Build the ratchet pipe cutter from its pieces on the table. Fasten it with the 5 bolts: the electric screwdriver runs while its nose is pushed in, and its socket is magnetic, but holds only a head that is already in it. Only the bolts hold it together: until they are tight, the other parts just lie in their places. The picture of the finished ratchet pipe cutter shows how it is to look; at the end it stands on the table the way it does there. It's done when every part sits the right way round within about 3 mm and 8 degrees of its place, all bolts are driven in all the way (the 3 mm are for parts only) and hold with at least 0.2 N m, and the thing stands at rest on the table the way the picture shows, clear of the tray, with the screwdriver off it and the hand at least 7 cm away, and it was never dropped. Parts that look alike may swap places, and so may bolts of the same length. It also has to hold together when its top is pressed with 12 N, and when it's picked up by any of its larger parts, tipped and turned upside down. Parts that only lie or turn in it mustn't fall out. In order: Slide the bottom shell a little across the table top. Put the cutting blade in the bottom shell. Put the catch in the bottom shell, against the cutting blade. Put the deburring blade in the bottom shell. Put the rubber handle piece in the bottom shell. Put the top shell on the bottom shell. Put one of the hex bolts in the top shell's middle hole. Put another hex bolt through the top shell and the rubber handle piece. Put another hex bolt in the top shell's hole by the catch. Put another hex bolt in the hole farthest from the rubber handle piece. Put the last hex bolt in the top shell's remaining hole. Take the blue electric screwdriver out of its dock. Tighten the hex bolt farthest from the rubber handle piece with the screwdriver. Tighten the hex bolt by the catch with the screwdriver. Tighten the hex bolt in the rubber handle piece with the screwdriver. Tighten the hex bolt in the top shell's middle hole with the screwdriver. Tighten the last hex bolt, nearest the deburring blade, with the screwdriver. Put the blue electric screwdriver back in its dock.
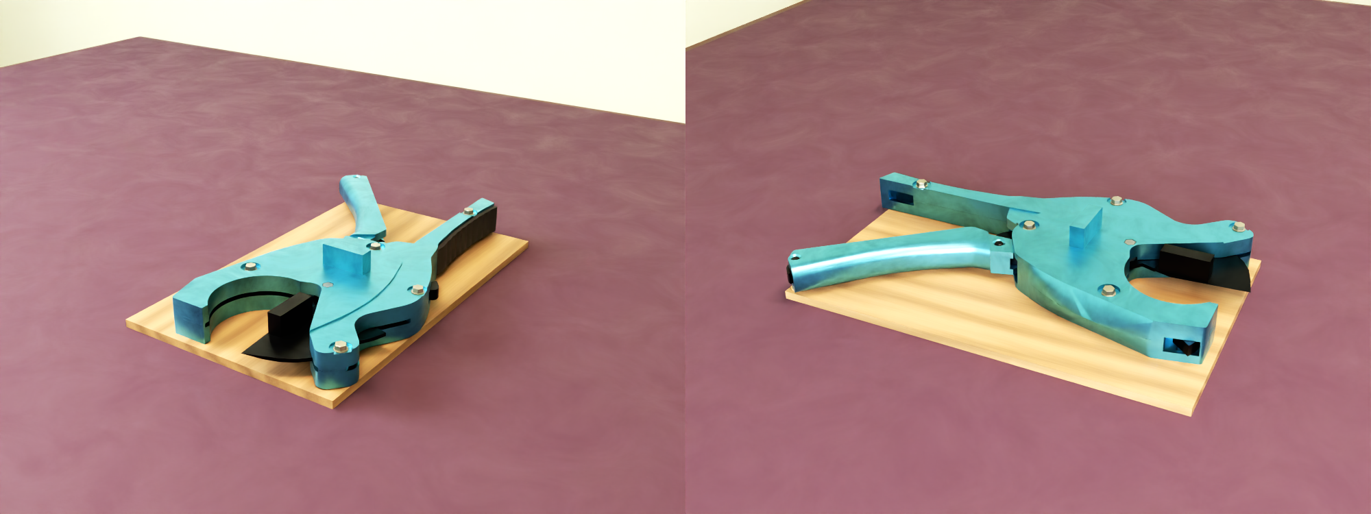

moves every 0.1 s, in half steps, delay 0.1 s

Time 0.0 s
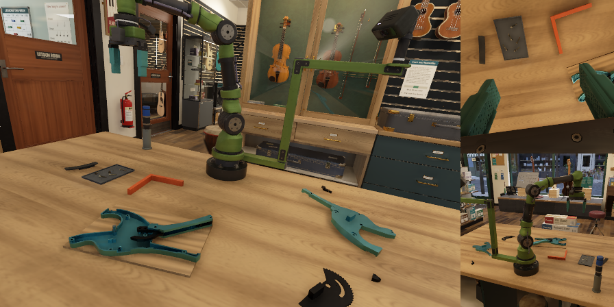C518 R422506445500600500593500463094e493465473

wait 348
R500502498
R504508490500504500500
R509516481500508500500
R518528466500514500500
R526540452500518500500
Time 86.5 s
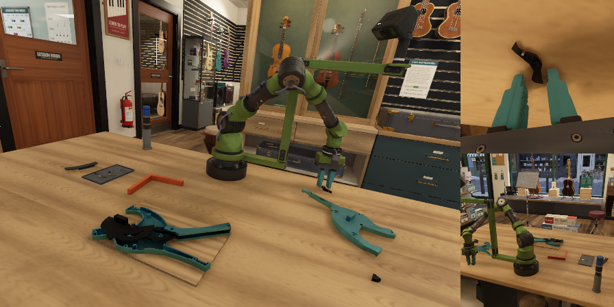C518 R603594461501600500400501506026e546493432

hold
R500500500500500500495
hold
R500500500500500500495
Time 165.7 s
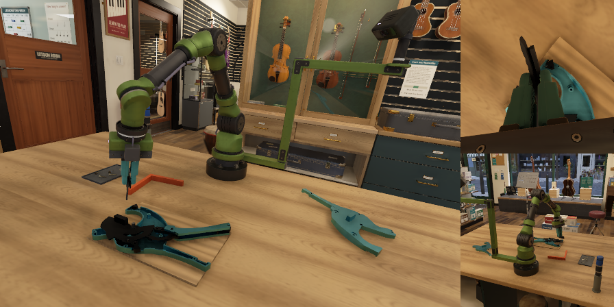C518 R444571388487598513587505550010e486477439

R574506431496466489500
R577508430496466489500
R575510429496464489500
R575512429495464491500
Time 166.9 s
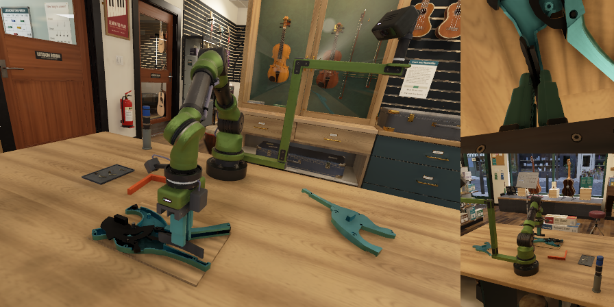C518 R484583351500600500538499592010e489492421

R502514498
hold
hold
hold
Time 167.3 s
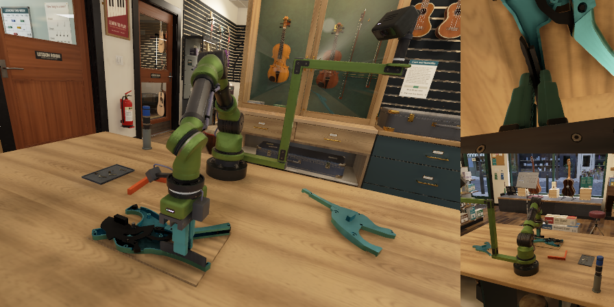C518 R484586350500600500537500593010e489494419

hold
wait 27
R500500500500500498500
R498504500499498496500
R498506498499498494500
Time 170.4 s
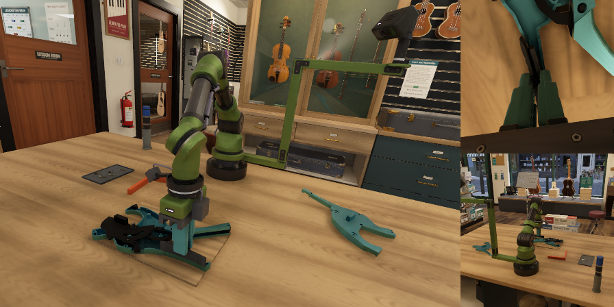C518 R484586350501600500537500593010e489493419

R500508500501498494500
R502508500501498494500
hold
R500504502
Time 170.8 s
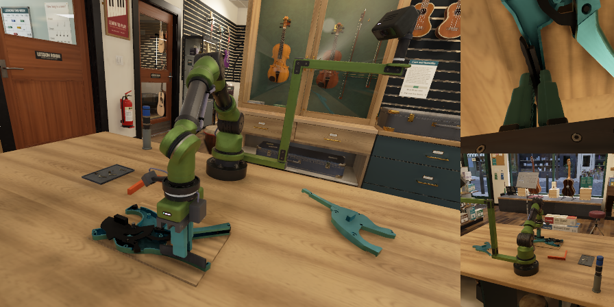C518 R484588350505600500535498593010e487495419

R502504502
R500506502
R500508502
R500510502
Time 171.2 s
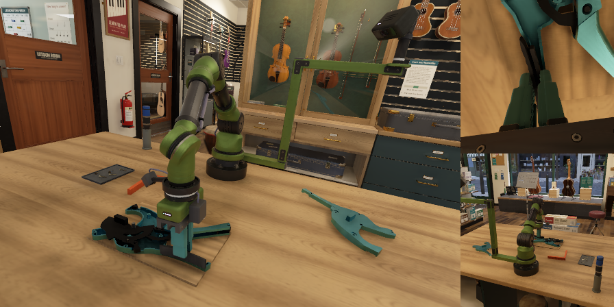C518 R484588350505600500535498594010e487495419

hold
R497510504
hold
R495512503502500500500
R495514503504500503500
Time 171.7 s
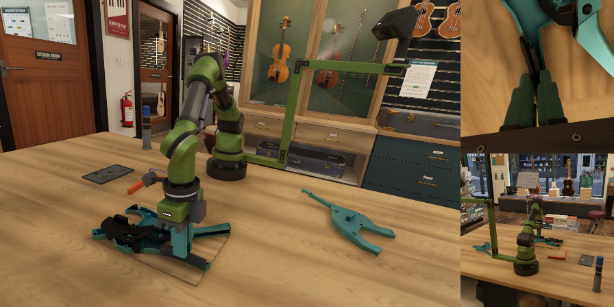C518 R484588350505600500535499594010e487495419

hold
R495514503501500504500
R495514503501500504500
R495514503502500502500
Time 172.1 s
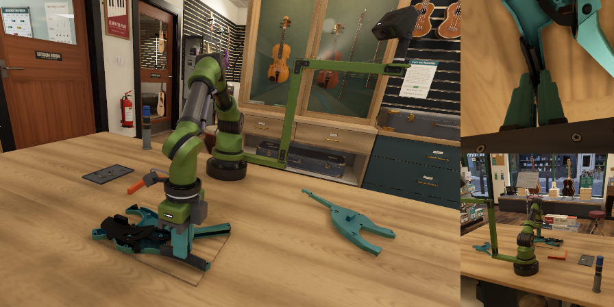C518 R484588350501600501535498594010e489495418

hold
R495514503502500502500
hold
hold
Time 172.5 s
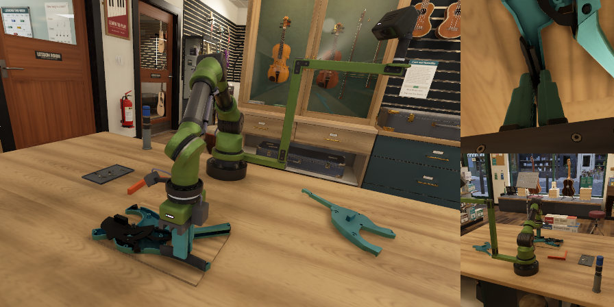C518 R484588350501600502535498594010e489495418

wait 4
R495510503500502498500
R496506501499502496500
R498502500499502494500
R498498500497502493500
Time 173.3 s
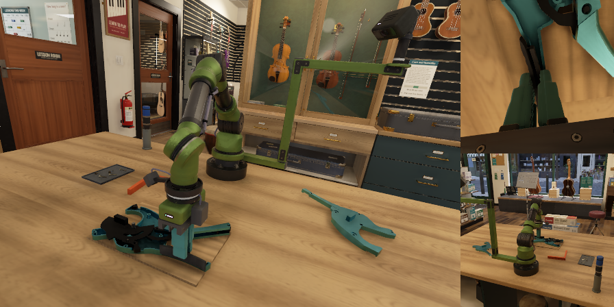C518 R484588350502600501536498593010e488495418

R500498500
R502500502498502498500
R502502502
R500504502
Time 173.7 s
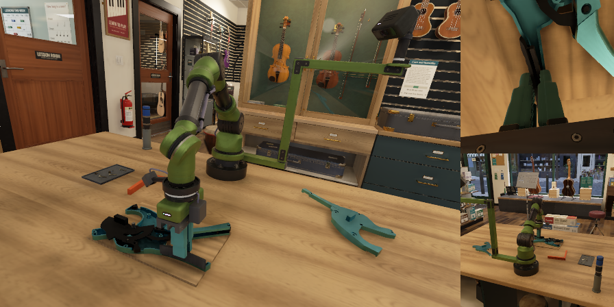C518 R484588350505600500536498593010e487495419

R500506502
R500508502
hold
R498504502
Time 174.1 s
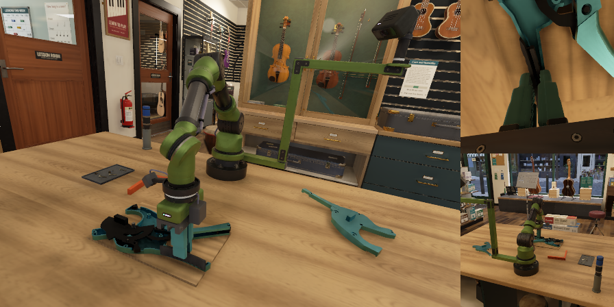C518 R484589351505600500536499593010e487495419

hold
R496502501
R496502501502500502500
R496504501503500505500
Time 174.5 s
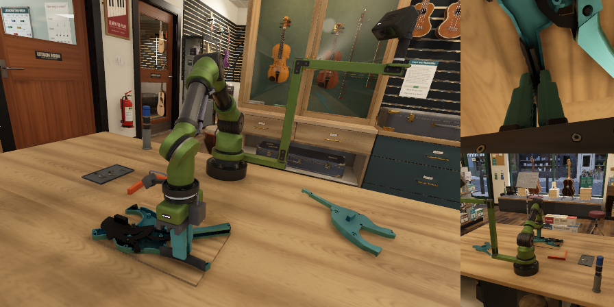C518 R484589351505600500536498593010e487495419

R498504502503500507500
R498504502
R498504502501498504500
hold
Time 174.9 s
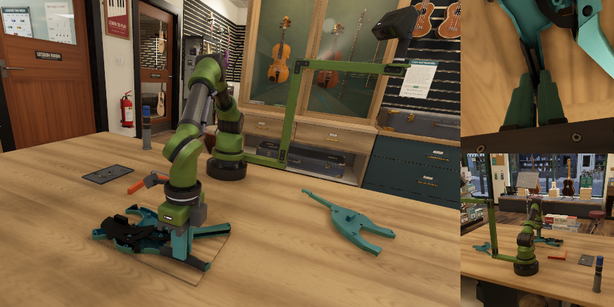C518 R484589351502600501536498593010e488495418

R498504502502500502500
hold
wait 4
R498504502502500500514
R498504502502500500508
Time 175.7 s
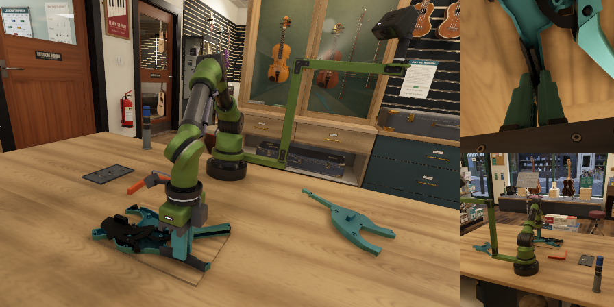C518 R484589351501600502536498593010e488496418

hold
R498504502500500502500
hold
hold
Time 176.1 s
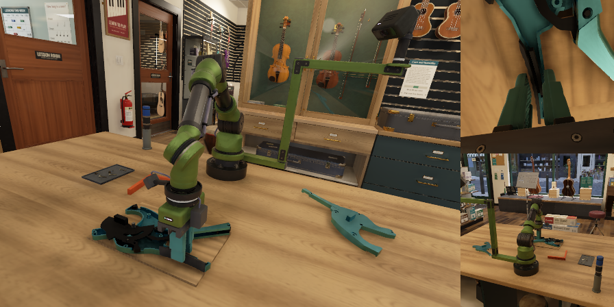C518 R484590351500600502536498593018e488496418

hold
hold
hold
R500500500
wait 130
R500498500
R500492500
R502484500
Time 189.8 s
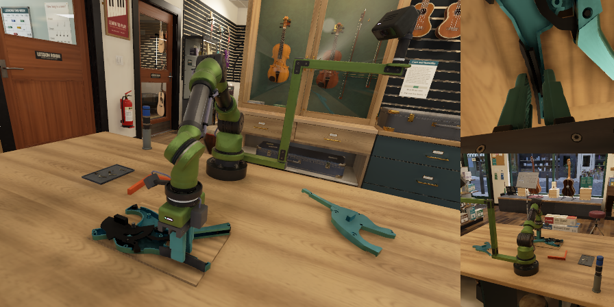C518 R484589351500600502536498593018e489495418

R510474504500498500500
R523468508500494500500
R542464515502488500500
R557462522502484500500
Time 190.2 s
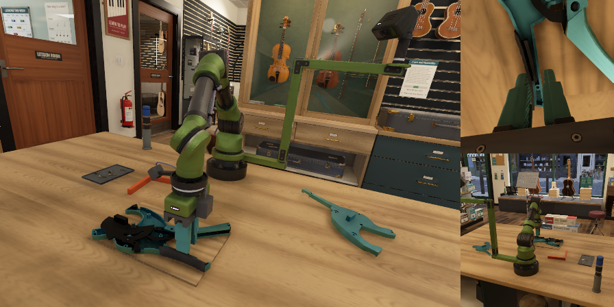C518 R487584352500600502533498594018e490493420

R572466530500482500500
R580472534500480500505
R587476535502478500500
R587480537502478500500
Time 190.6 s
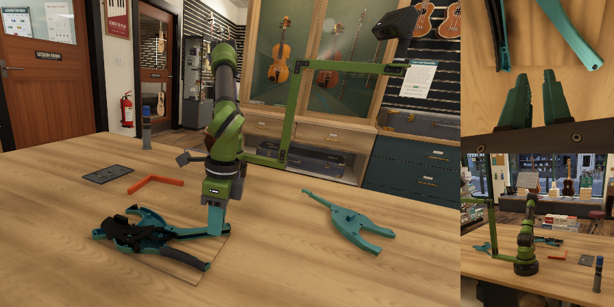C518 R503577358499600502519498598018e496485425

R591484538502476500500
R593486538502476500504
R595486538502476498500
R593488538502476498500
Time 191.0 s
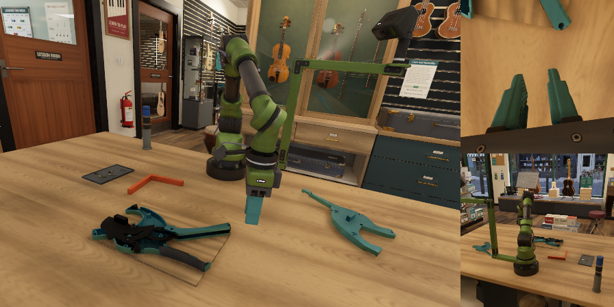C518 R522574366498600503502497600027e503481430

R591490540502476500500
R591492540500476500505
R593494538500476498500
R593494538502476498500
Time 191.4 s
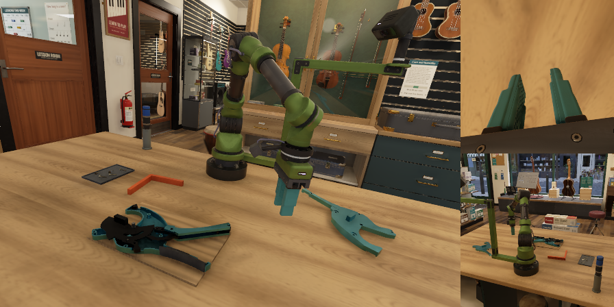C518 R544572376498600504482496598032e511478433

R593496538502476500500
R591498536502476500500
R591500536502478498500
R593502538502478498500
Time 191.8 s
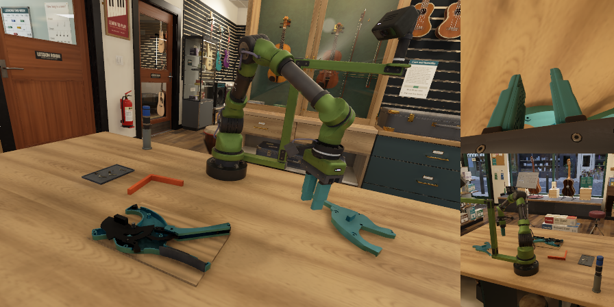C518 R561571382497600505467495594032e516479433

R593504538500476500500
R591506536500476500500
R589512535502476498500
R585516535502478498500
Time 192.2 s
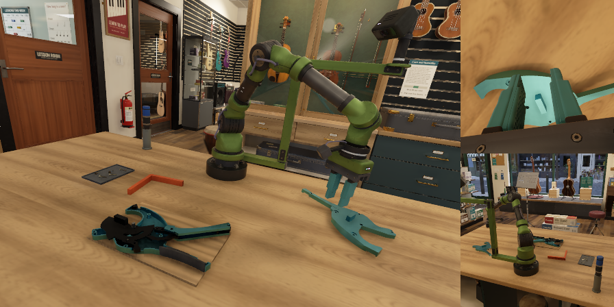C518 R584572391497600505449494586032e528484430

R576516531500480498500
R562514527500484498500
R544510517500490500500
R527506511500494500500
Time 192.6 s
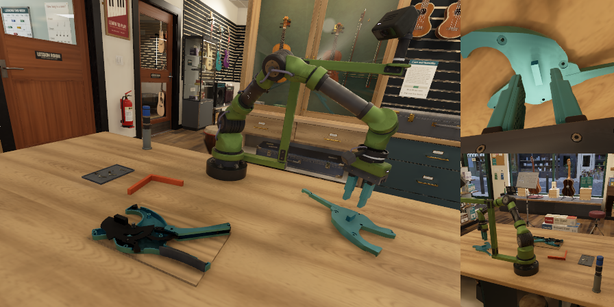C518 R597575397496600506440493579032e536489429

R512504504
hold
hold
hold
hold
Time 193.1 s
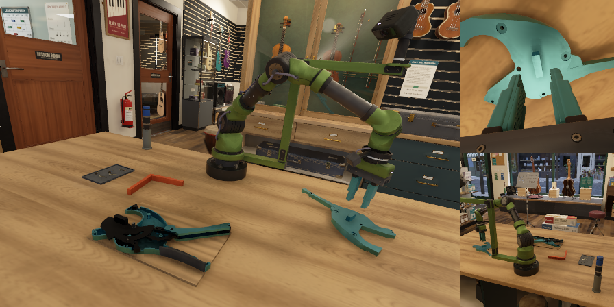C518 R598576397497600505439494579032e537490429

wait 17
R500506500
R498516500
R498528502
R498538502502500498500
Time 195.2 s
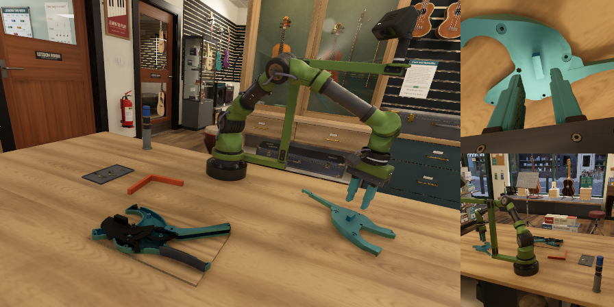C518 R598577397497600505439494579032e538490429

R497542504
R498540502
R498532502
R500522502
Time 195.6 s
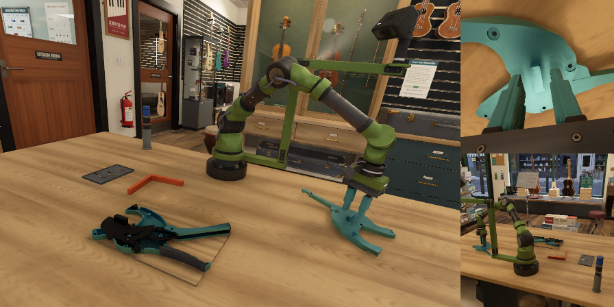C518 R598586398497600506439493579032e538493426

R500514502
R500508500
hold
hold
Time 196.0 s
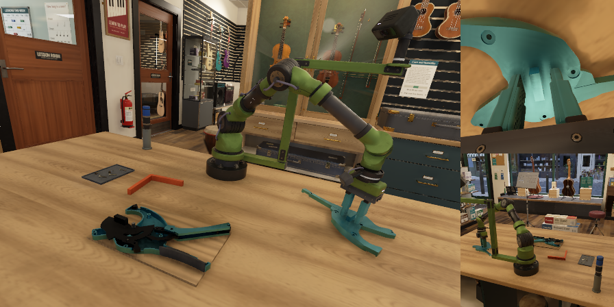C518 R598589398497600506438493579032e539495425

R500500500500500500468
hold
hold
hold
hold
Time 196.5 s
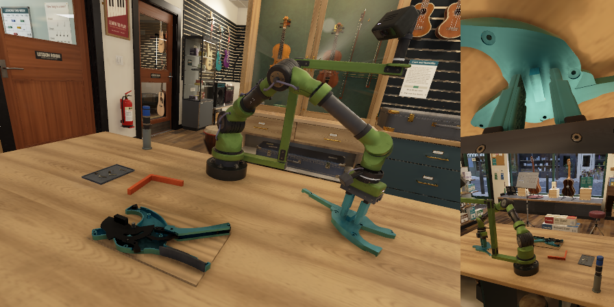C518 R598589398497600506438493579016e539495425

hold
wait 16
R500498500
R500492500
R498484500500502500500
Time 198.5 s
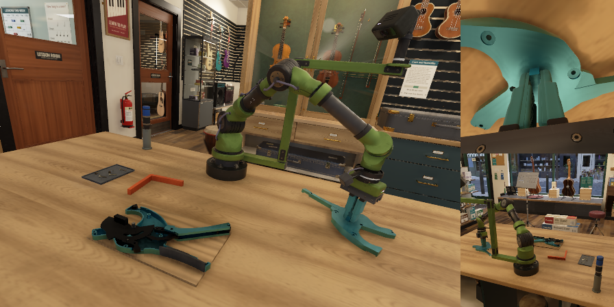C518 R598589398497600506439493579010e539495425

R490472498500506500500
R474464496498514500500
R453462490498524502500
R436464485498534502500
